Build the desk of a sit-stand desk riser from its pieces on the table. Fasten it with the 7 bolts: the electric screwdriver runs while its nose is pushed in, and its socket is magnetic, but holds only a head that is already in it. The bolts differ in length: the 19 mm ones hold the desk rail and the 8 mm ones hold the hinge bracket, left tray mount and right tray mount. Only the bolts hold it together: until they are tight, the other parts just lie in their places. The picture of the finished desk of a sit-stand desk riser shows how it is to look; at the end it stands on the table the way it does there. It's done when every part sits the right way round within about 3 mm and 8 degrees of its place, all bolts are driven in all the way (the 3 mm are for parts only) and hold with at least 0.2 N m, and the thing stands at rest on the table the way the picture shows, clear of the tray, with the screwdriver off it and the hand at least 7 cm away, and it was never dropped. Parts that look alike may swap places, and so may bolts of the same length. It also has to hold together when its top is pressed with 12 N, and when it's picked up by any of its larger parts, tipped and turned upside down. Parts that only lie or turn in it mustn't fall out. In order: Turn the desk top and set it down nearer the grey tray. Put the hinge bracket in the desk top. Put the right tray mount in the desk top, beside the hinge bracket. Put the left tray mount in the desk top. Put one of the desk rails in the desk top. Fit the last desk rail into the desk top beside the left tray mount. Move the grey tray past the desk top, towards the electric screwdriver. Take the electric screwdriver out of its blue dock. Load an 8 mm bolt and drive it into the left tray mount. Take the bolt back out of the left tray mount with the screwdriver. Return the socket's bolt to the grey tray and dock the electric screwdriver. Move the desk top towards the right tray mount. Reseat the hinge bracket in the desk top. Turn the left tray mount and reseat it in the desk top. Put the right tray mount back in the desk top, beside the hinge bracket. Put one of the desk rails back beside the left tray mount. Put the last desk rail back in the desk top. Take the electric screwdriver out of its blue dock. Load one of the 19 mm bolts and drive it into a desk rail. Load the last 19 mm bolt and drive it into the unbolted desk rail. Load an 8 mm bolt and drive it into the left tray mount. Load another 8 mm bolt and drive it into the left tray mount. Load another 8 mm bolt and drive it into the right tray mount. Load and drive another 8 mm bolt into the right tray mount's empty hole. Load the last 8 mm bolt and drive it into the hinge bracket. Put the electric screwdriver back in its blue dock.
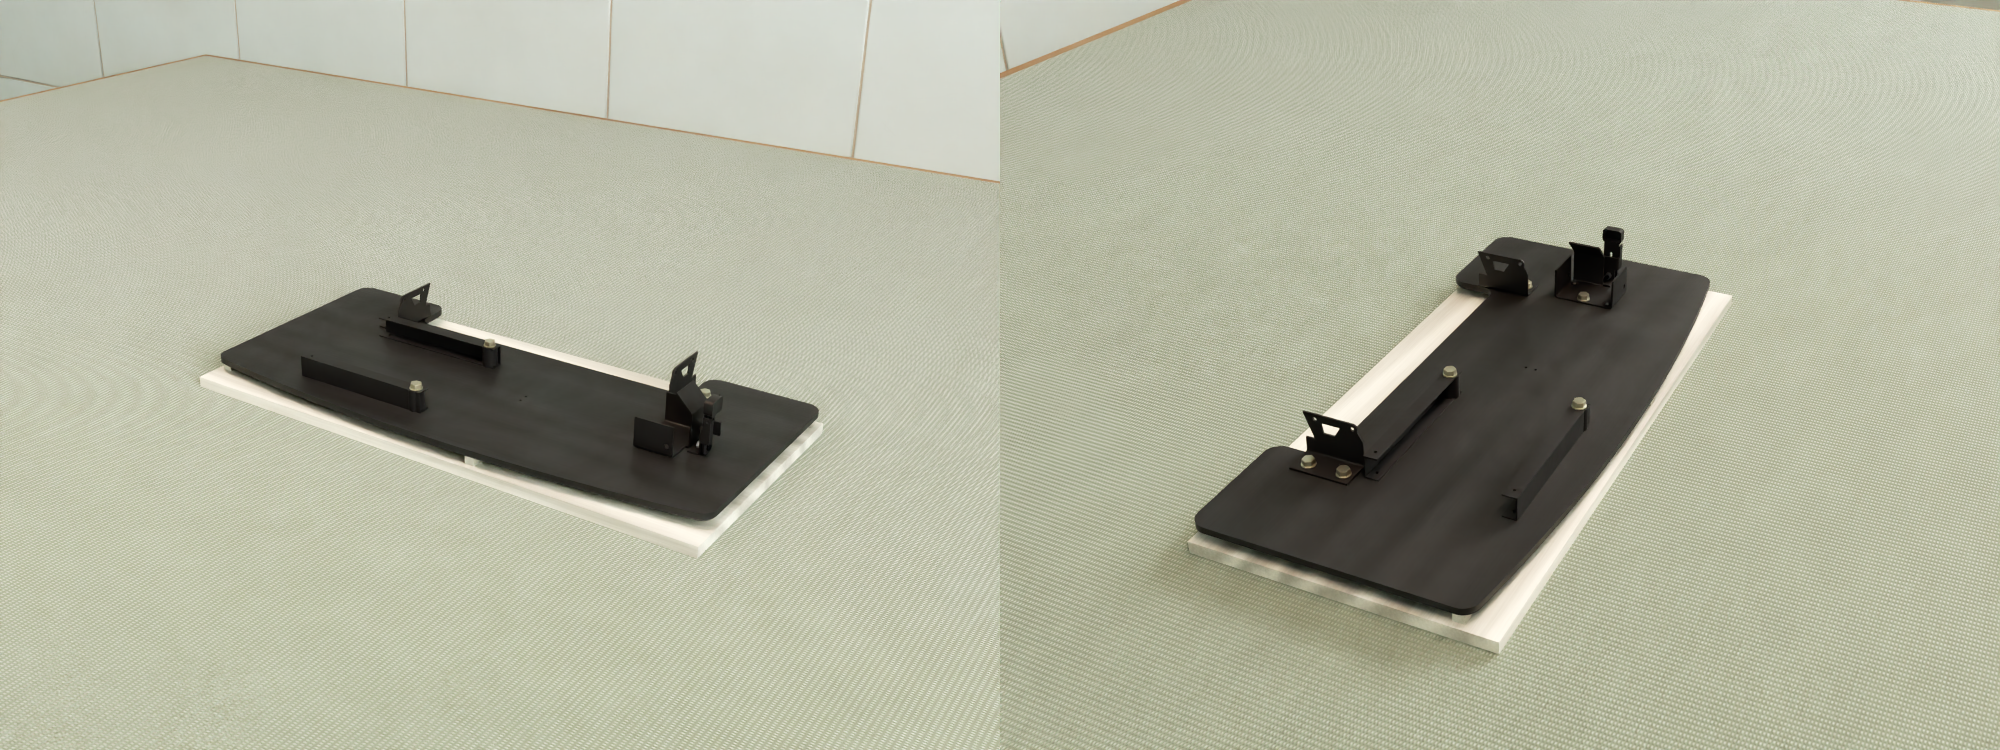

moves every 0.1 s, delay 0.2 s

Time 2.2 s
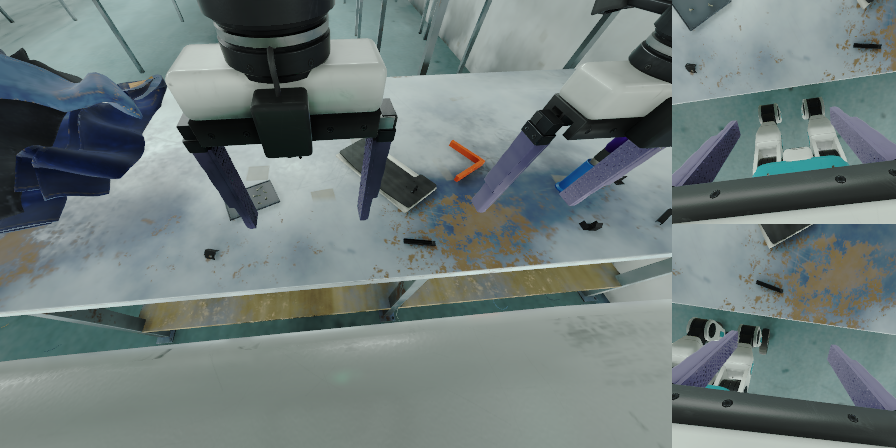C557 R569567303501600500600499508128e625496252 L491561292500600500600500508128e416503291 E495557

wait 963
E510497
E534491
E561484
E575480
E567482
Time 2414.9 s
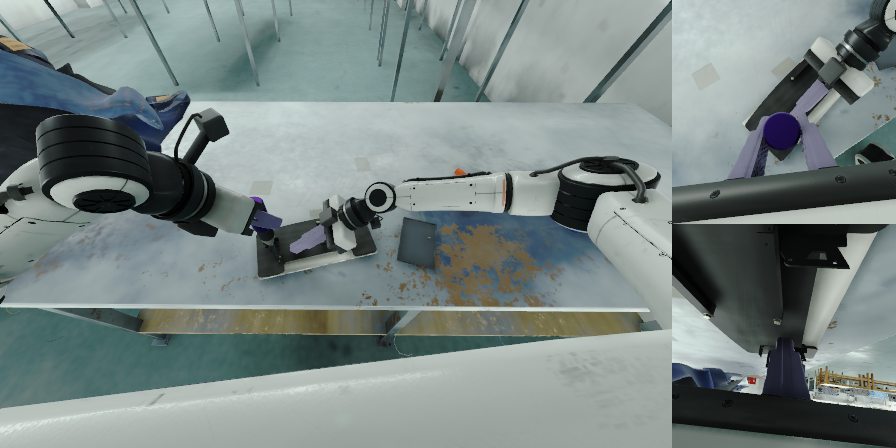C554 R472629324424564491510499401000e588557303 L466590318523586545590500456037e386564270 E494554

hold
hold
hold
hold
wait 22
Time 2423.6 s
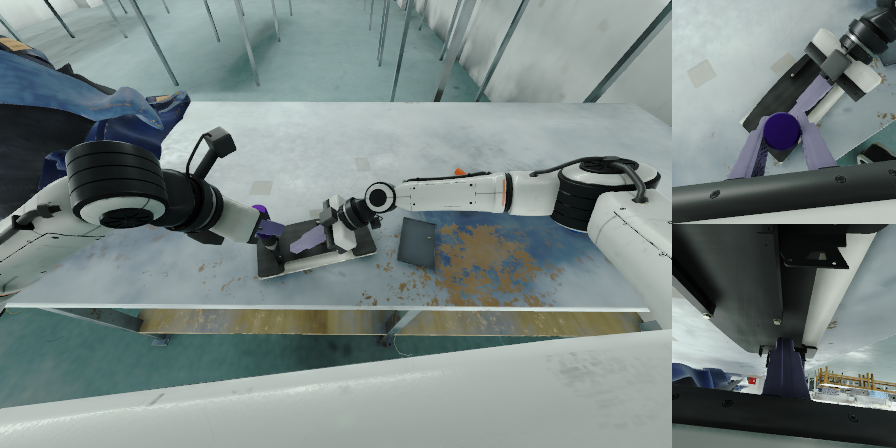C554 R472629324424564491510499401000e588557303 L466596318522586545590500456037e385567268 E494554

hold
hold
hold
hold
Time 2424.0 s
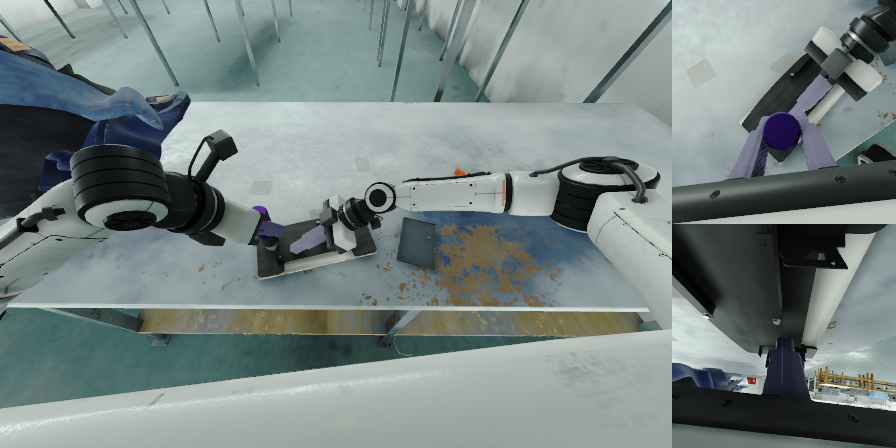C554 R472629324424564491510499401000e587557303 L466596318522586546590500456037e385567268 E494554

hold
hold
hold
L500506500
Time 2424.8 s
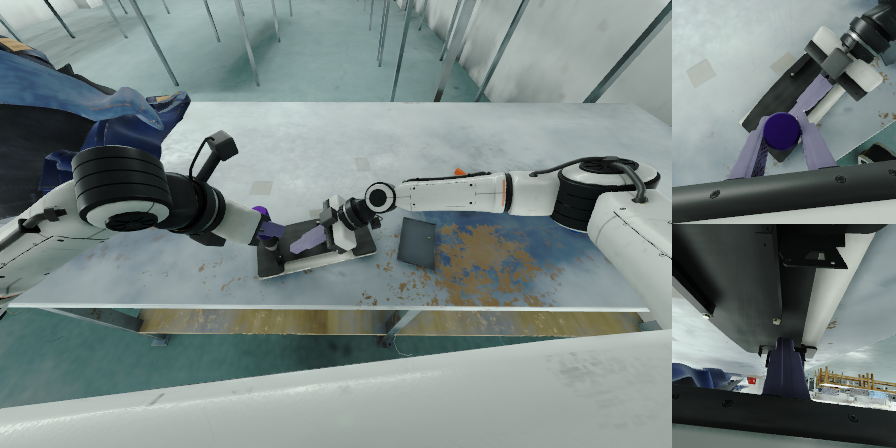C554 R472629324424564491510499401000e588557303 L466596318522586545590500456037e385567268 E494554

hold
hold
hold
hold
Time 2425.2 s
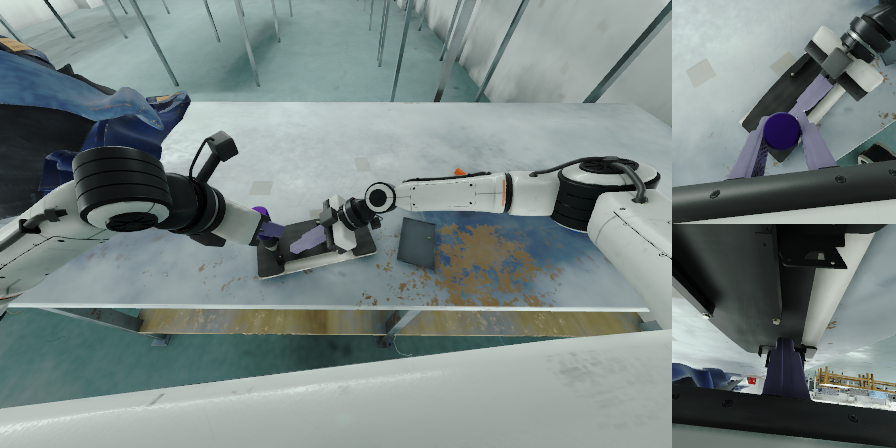C554 R472629324424564491510499401000e588557303 L466597318522586546590500456037e385567268 E494554

hold
hold
L500507499
hold
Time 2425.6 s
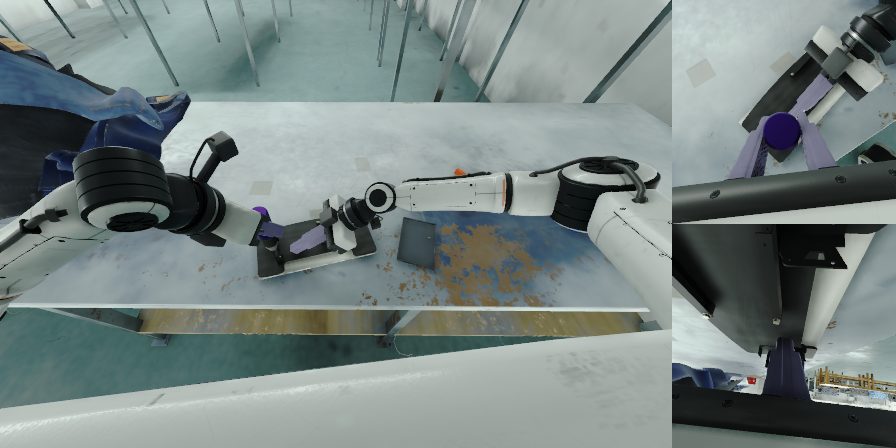C554 R472629324424564491510499401000e588557303 L466597318522586546590500456037e385568268 E494554

hold
hold
hold
hold
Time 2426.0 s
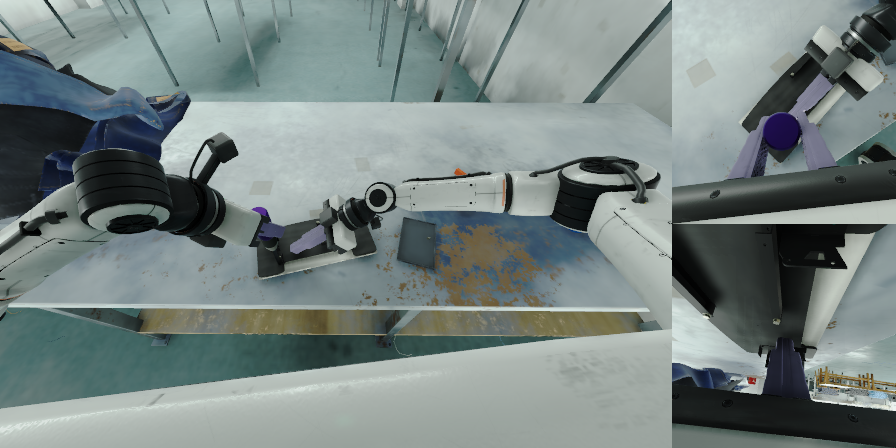C554 R472629324424564491510499401000e588557303 L466597318522586546590500456037e385568267 E494554

hold
L500507500
hold
hold
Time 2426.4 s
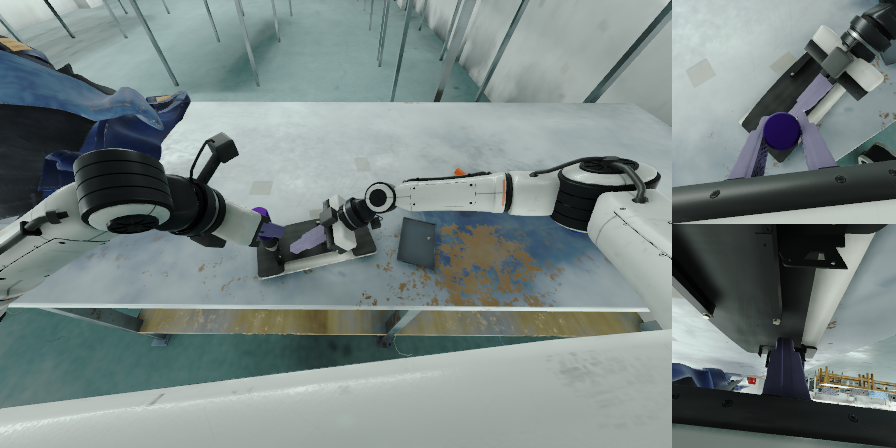C554 R472629324424564491510499401000e588557303 L466597318522586546590500456037e385568267 E494554

L500506499
hold
hold
L500507499
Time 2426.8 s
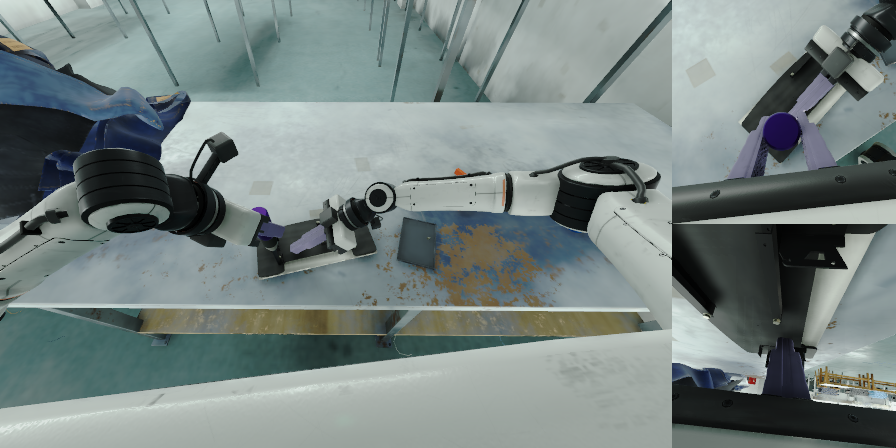C554 R472629324424564491510499401000e588557303 L466597318522586546590500456037e385568267 E494554

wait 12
Le513529494
Re499496503
hold
L500506500
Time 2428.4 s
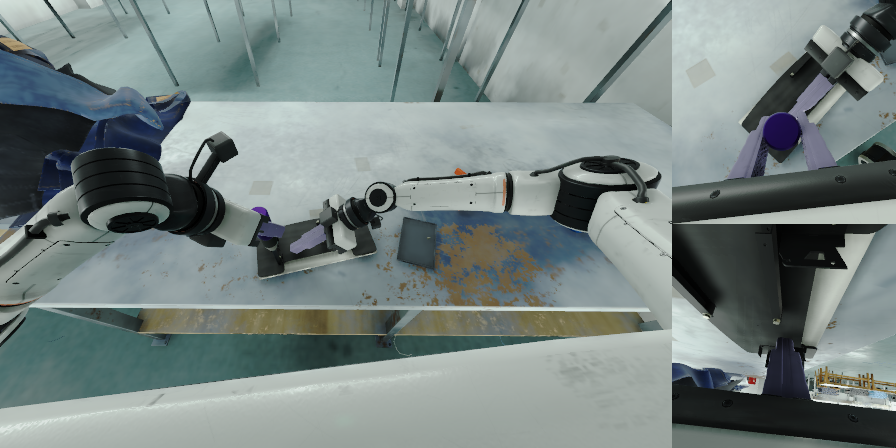C554 R472628324424564491510499401000e588557303 L466596318522586546590500456037e387572267 E494554

R500502500 L500504500
L500502500
L500500499
L500498499
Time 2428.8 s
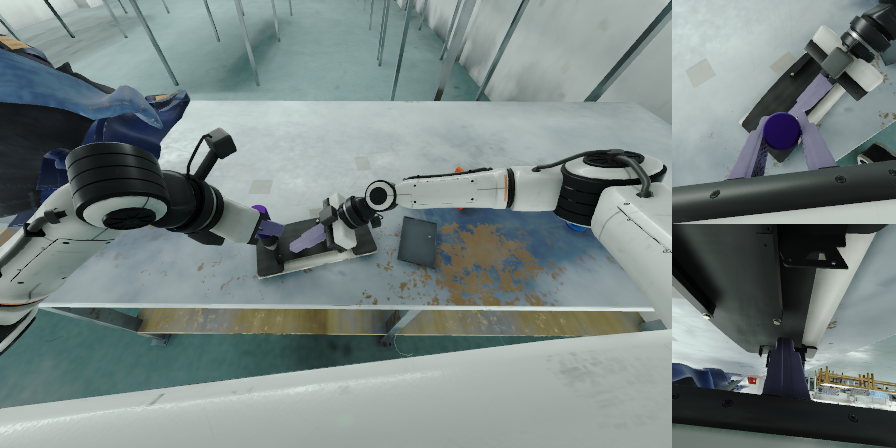C554 R472628324424564491510499401000e587555304 L466596318522586546590500456037e389573267 E494554

L500495499
L499492500
L500488500
L500488500
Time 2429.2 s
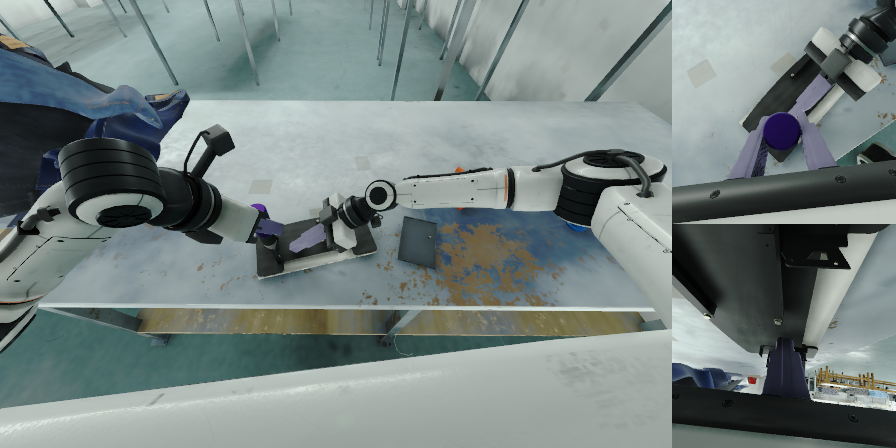C554 R472628324423564491510499401000e588555304 L466594318523586546590500456037e389573267 E494554

L500489500
L501490500
L500491500e499492503
L500493500e496489502
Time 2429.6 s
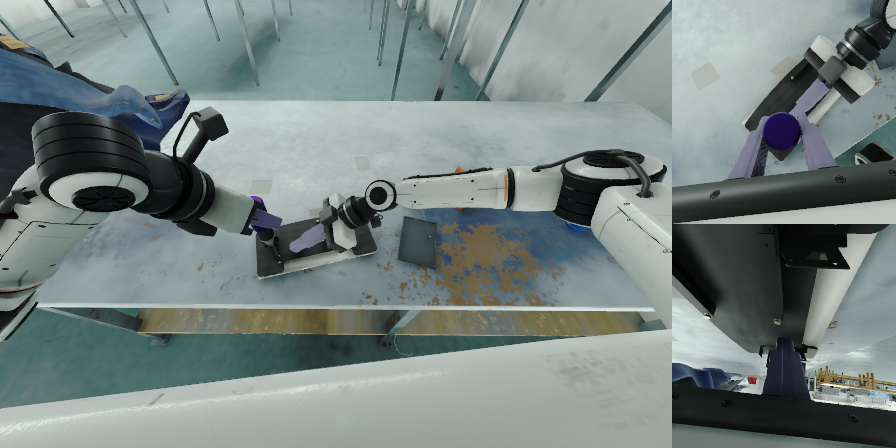C554 R472628324424564491510499401000e587555304 L466589318523586545590500455037e390571270 E494554

L500496500
hold
hold
hold
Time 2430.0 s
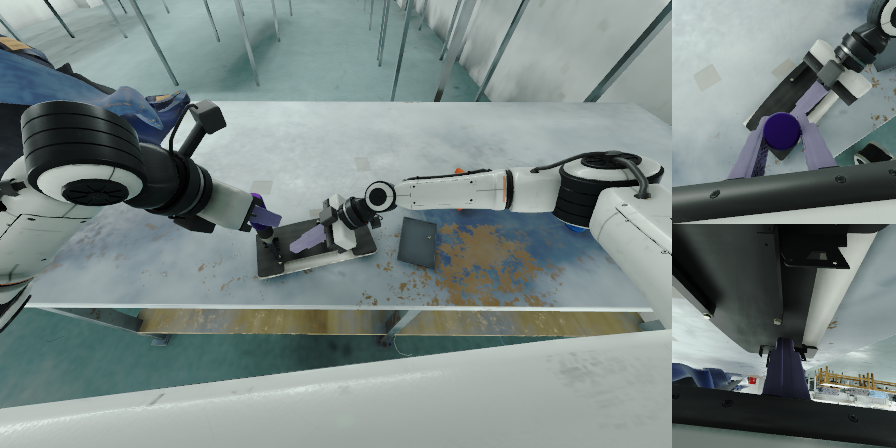C554 R472628324424564491510499401000e587555304 L466587318523586545590500456037e389568271 E494554

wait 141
R501498500
R501489499
R508481501501499498500
R523481503502497494500
R537487504503496490514
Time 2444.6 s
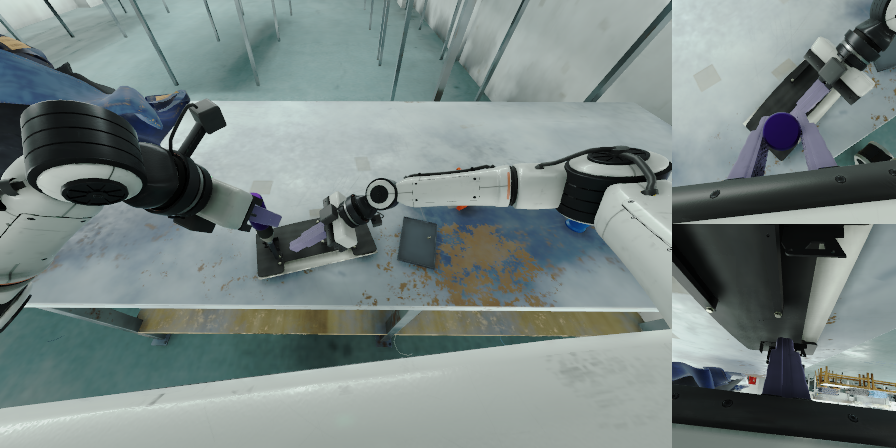C554 R473625323424564491511499401000e588554304 L466588318523586545590500456037e389568271 E494554

R545495505504495488507
R548501505504494487509
R549503506504493487500
R549503507504494487510e514483493
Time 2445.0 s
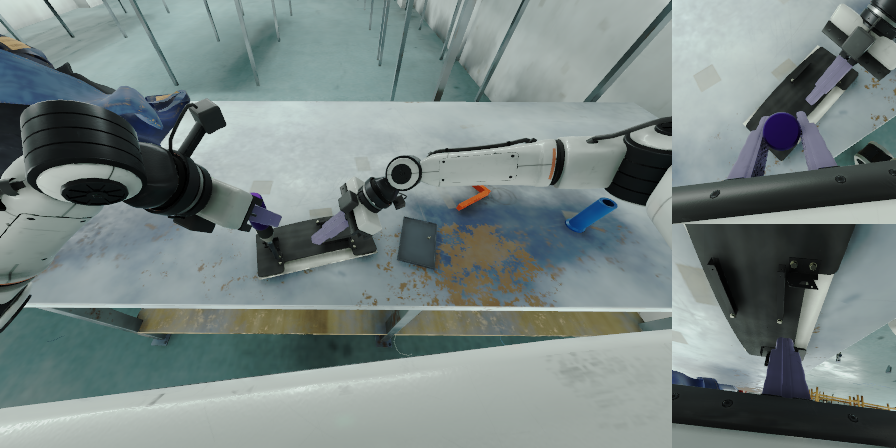C554 R487621325433574491516502401000e595543302 L466587318523586545590500456037e389568271 E494554

R549503506504494487500
R549502506504494487503
R551503506504494487500e511486492
R551503506504493486503
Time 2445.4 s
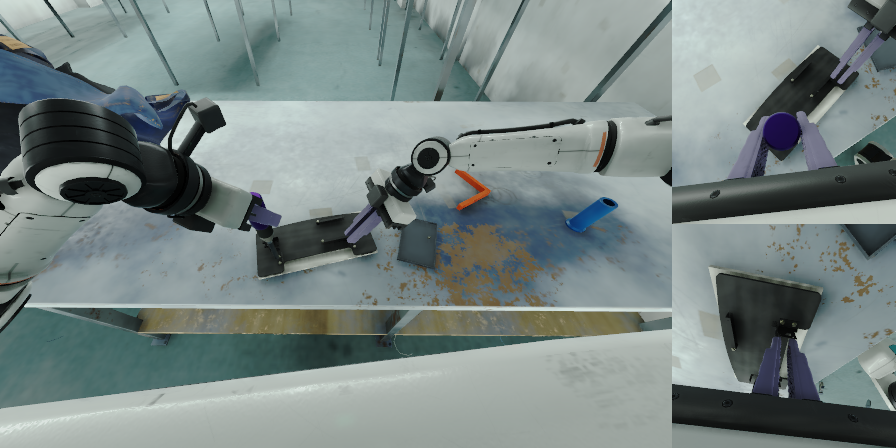C554 R512622328452587491526504404013e603536298 L466587318523586545590500456037e389568271 E494554

R550502507504494486500
R550502507504494487500
R550501506504494487500e509490491
R550501506504494486500 Le499499499
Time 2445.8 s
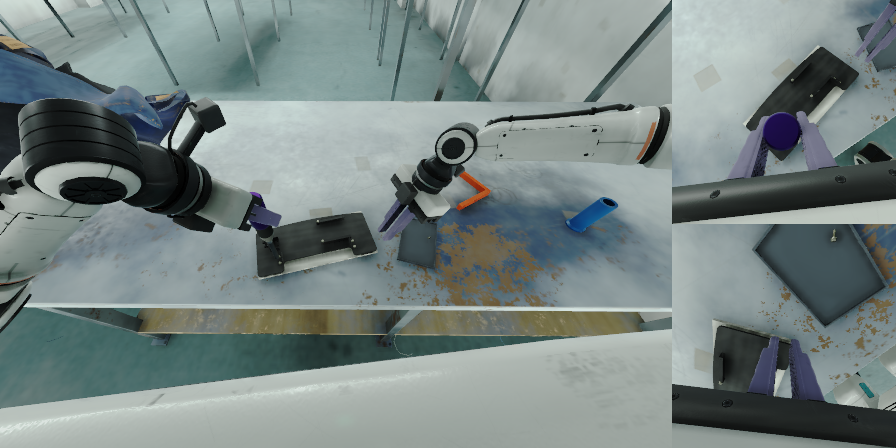C554 R531622331469595493535504406016e608531294 L466587318523586545590500456037e389568271 E494554

R550501507504494486500
R547503507504495488500
R542508506503495489500
R530510505502496492500e506508495
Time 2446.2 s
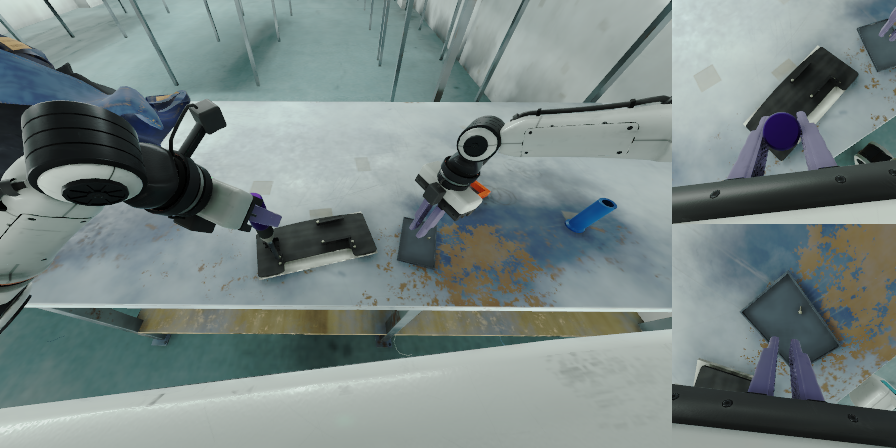C554 R553623333488599497544502410016e613527290 L467588318523586545590500456037e389568271 E494554

R514513502501499496500
R504512499
R500506499500500499500
hold
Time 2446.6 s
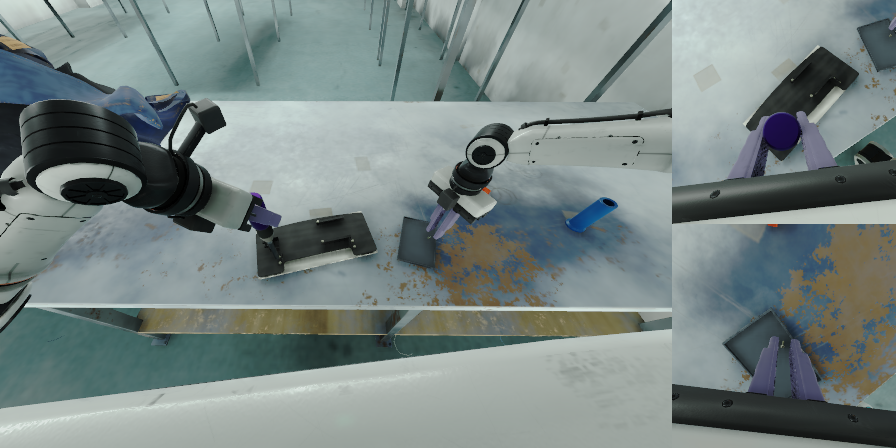C554 R566628335500600499549500413016e615529287 L466587318523586545590500456037e389568271 E494554

hold
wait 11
R500501500500500500497
R500503500500500500507
R500506500
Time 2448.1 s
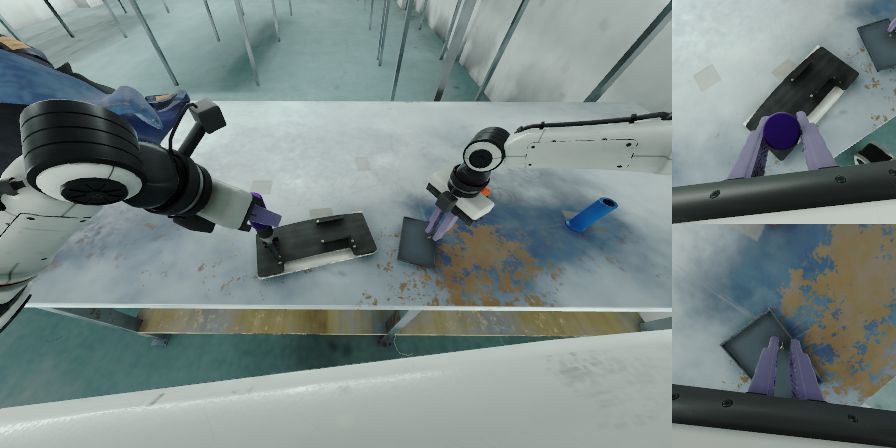C554 R566629335500600499549499413016e615529288 L466587318523586545590500456037e389568271 E494554

R500507500
R500506500
R500504500
R500503500
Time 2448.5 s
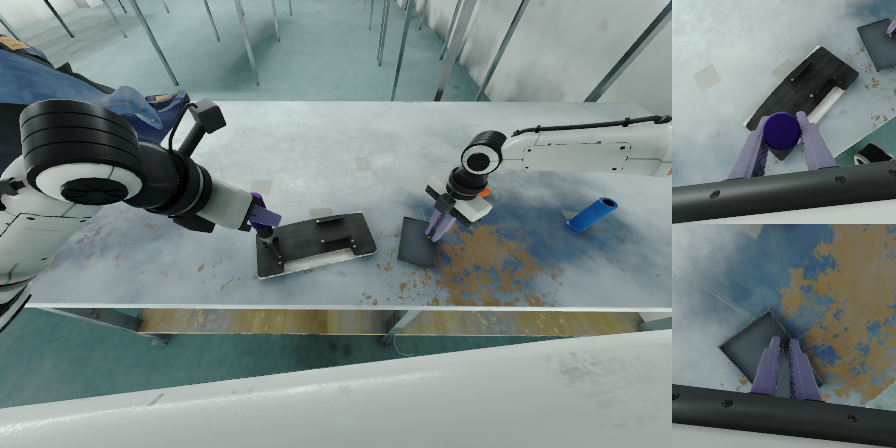C554 R566631335500600499549499413013e614530289 L466587318523586545590500456037e389568271 E494554

R500503500
R500503500
hold
R500503500500500500487
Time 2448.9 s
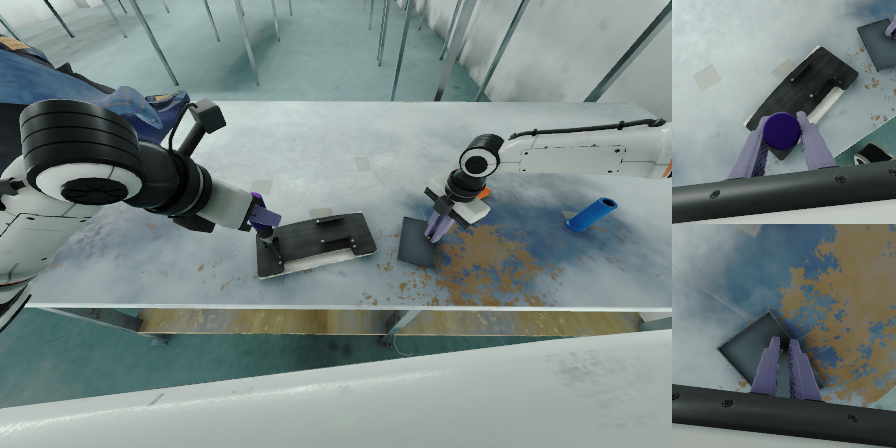C554 R566632335501600499549499413013e614531289 L466587318523586545590500456037e389568272 E494554

hold
hold
hold
hold
hold
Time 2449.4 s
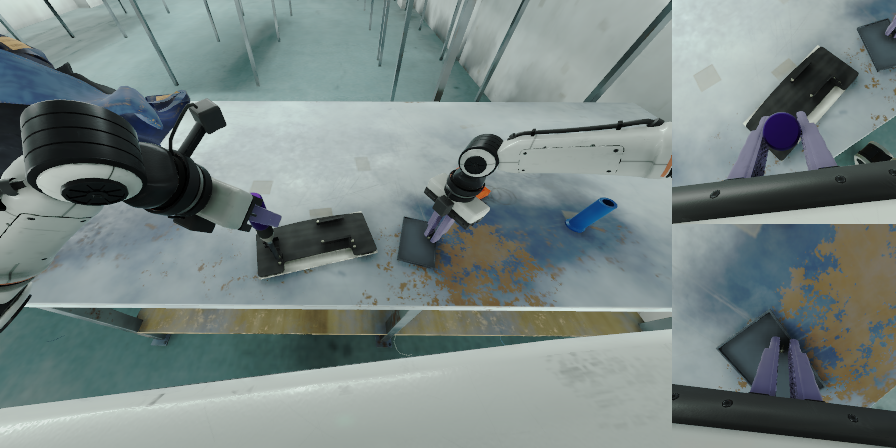C554 R566632335501600499549499413013e614531289 L466587318523586545590500456037e389568271 E494554

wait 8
R500502500
R501498500
R499495500
R494494500
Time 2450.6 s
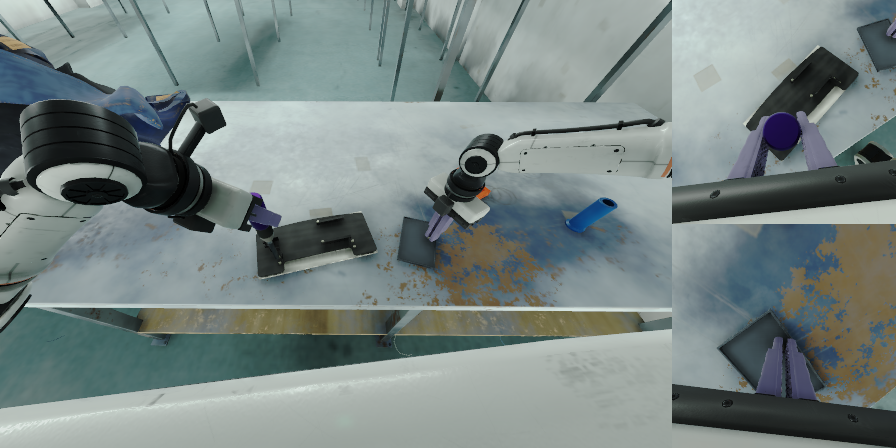C554 R566632335501600499549499413006e614531289 L466587318523586545590500456037e389568271 E494554

R490496499
R491501499
R494504500
R497505501
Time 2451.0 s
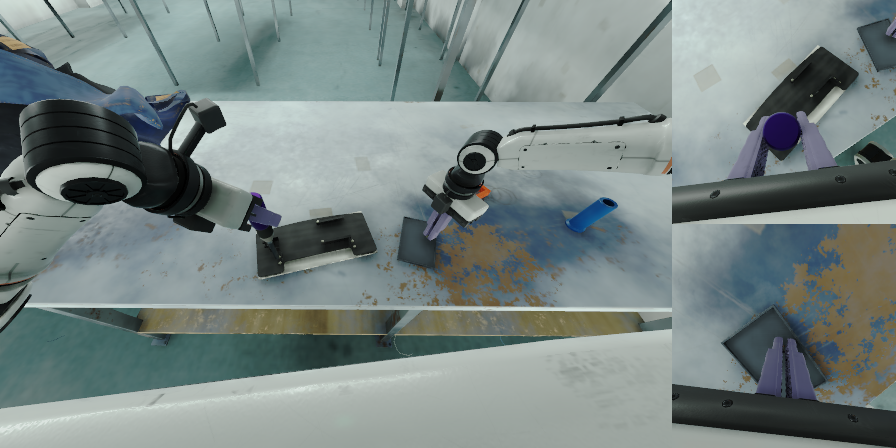C554 R564630335501600499549499413006e613530290 L466587318523586545590500456037e389568271 E494554

R499505501500500501514
R500503500500500501506
hold
hold
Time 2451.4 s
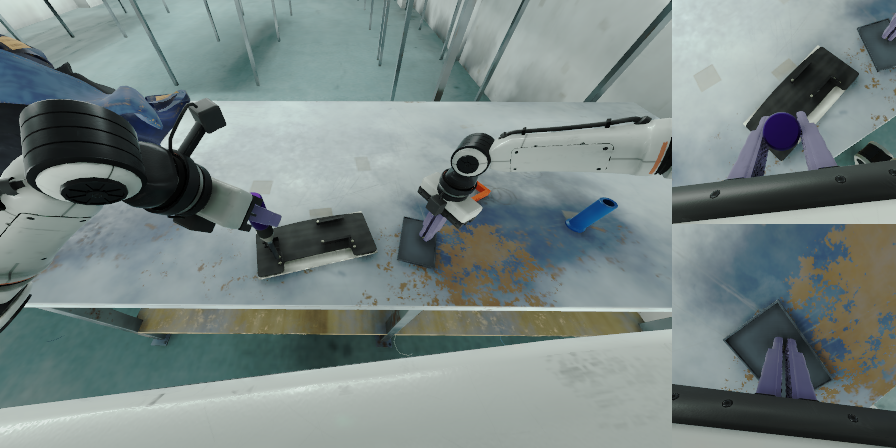C554 R562632335500600499549499413006e612531291 L466587318523586545590500456037e389568271 E494554

hold
hold
hold
hold
hold
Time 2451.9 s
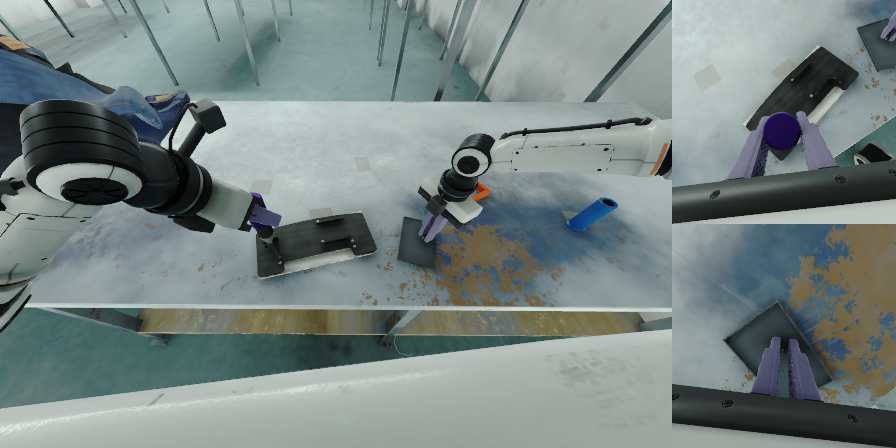C554 R562632335500600499549500413012e612531291 L466587318523586545590500456037e389568271 E494554

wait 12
R500499500
R500495500
R501492500500500500504
R503493502
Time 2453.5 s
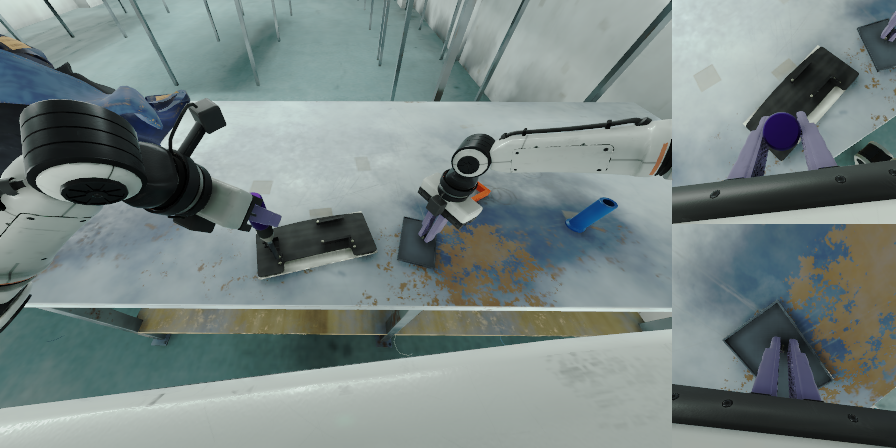C554 R562632335500600499549499413012e612531291 L466587318523586545590500456037e389568271 E494554

R504496503
R503498502
R501500500500501500504
R500500500
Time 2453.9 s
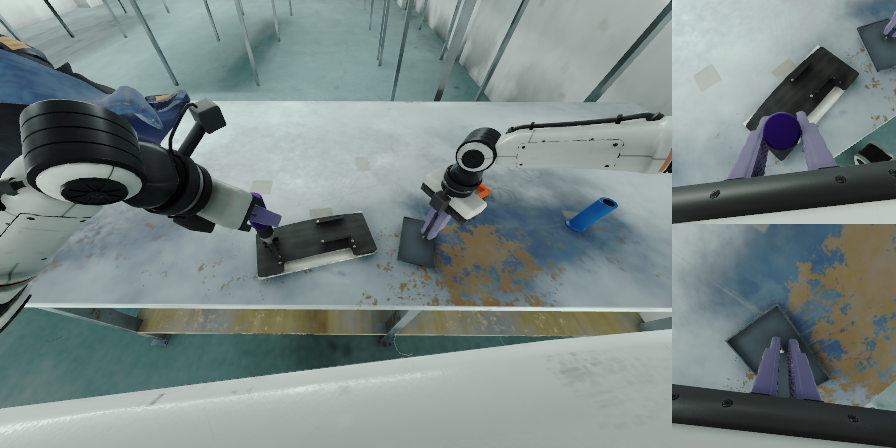C554 R564630336500600499549499413016e613530290 L466587318523586545590500456037e389568271 E494554

hold
hold
hold
R500500500500499500503
hold
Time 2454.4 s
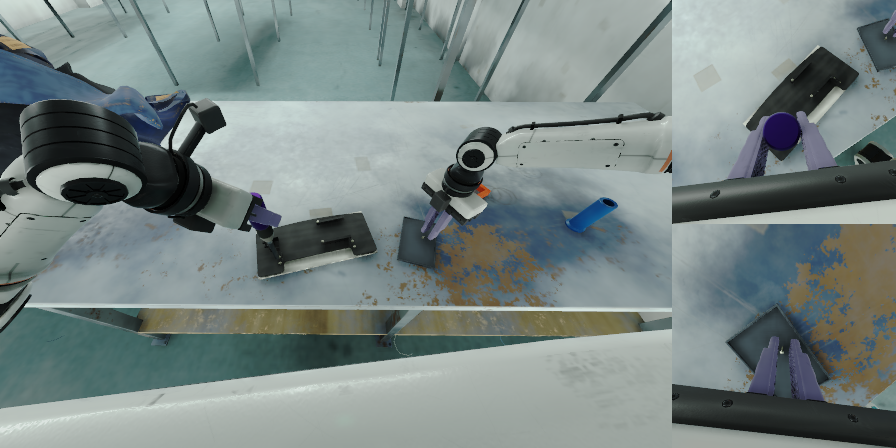C554 R564630336500600499548499412016e613530290 L466587318523586545590500456037e389568271 E494554

R500500500500500500494
hold
hold
R500500500500500500504
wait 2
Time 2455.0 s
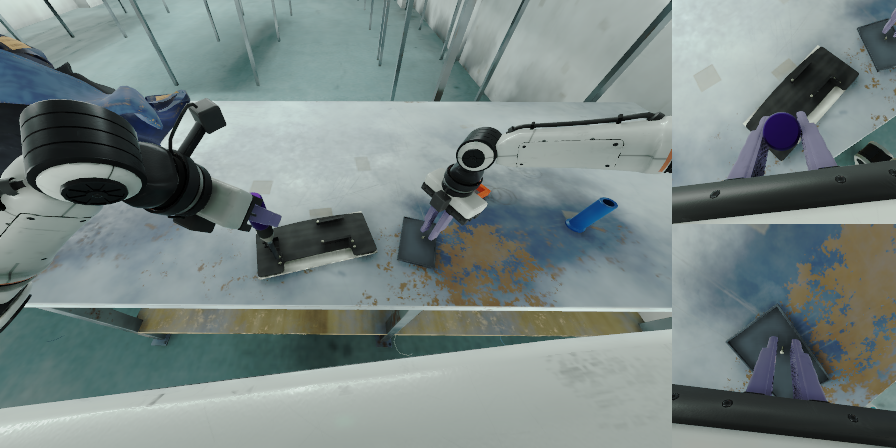C554 R564630336500600499548499412019e613530290 L466587318523586545590500456037e389568271 E494554

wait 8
R500501500500501500497
R501503500500502500500
R501505500500502500507
R500505500501502500500
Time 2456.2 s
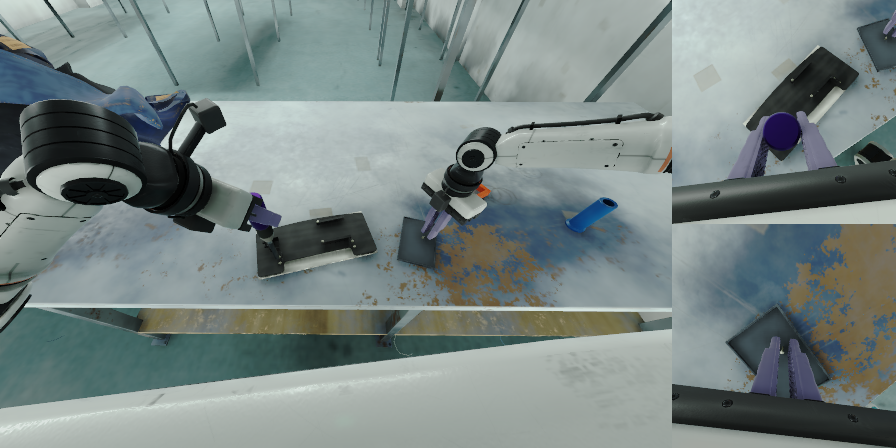C554 R564630336500600499547499412013e613531290 L466587318523586545590500456037e389568271 E494554

R500504500501502499500
R500504500
R500503500
R500503500
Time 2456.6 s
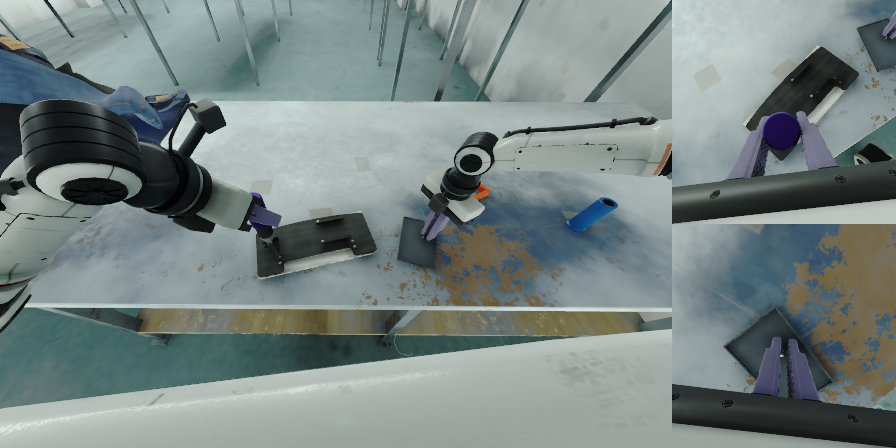C554 R564632336501600500545500411010e613531290 L466587318523586545590500456037e389568271 E494554

R500502500
R500502500
R500502500500500500490
hold
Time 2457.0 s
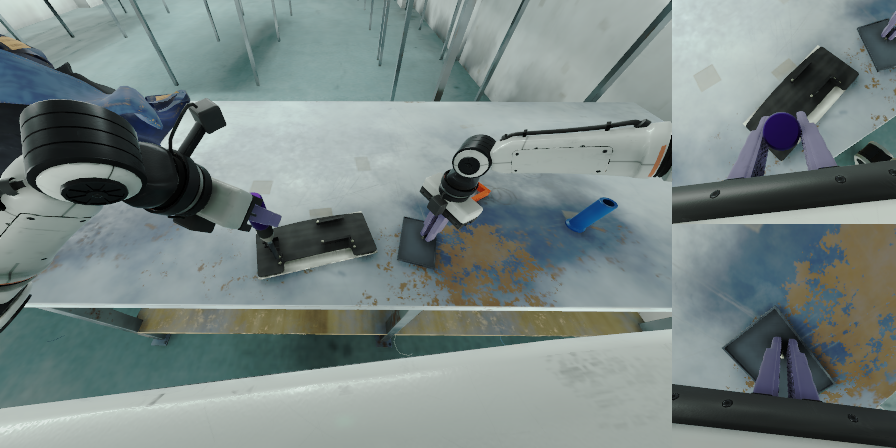C554 R564633336501600500545500411010e612532291 L466587318523586545590500456037e389568271 E494554

hold
R500502500
hold
hold
hold
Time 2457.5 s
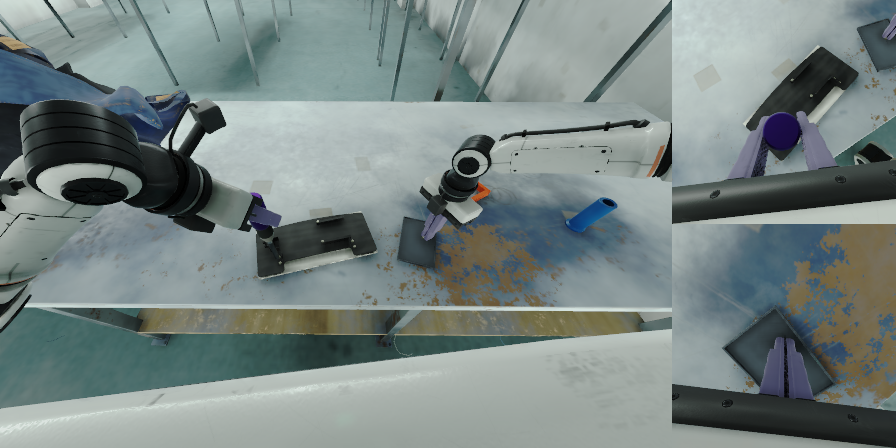C554 R564633336501600500545499411002e612532291 L466587318523586545590500456037e389568271 E494554

hold
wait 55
R500496500500500501500 L507498502500502499500
R500489500 L517496504501503497500
R496487499497502507500 L531494506502505494500
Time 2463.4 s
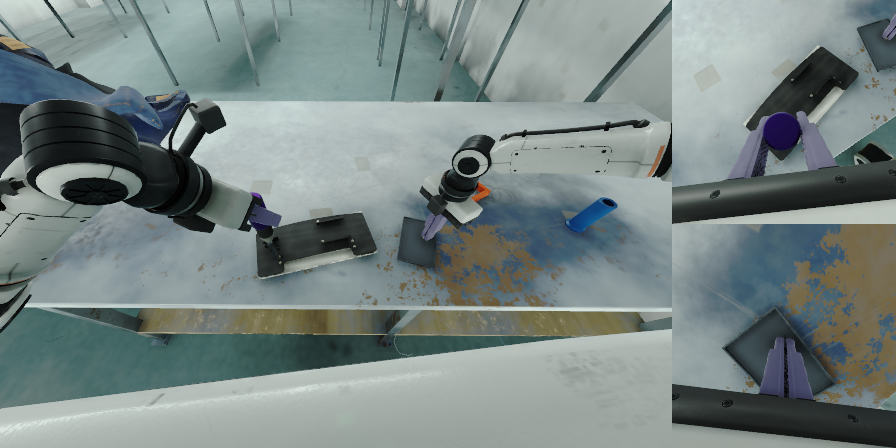C554 R564633336501600500545500411002e612532291 L466587318523586545590500456037e389568271 E494554

R489490496494505516500 L541493509504507492500
R486495494492507523500 L547492510504508491500
R484496494491508526500 L549492510504508491500
R483496495491508527500 L549492510504508491500
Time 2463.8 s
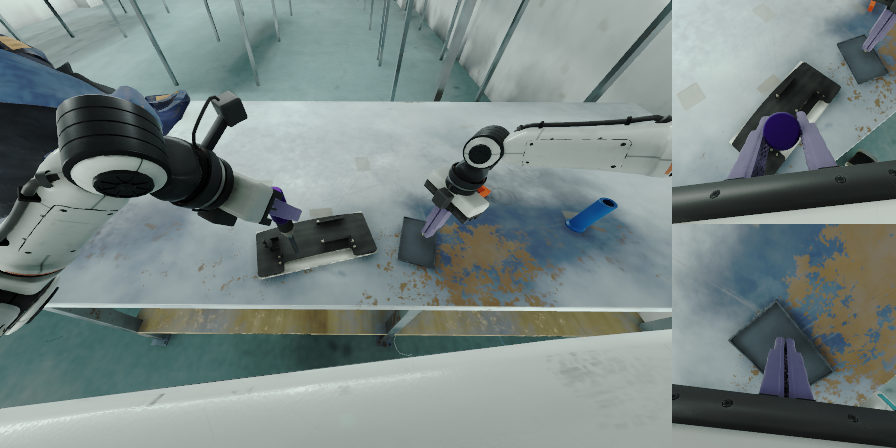C554 R562629335489599496542501409002e616532287 L479585321533583546586494449037e396570276 E494554

R483496496491508527500 L549492510504508491500
R485496496491508526500 L550491510504509491500
R486495496492508525500e503517493 L551490510504509490500
R489495497494507520500 L550490510504508490500
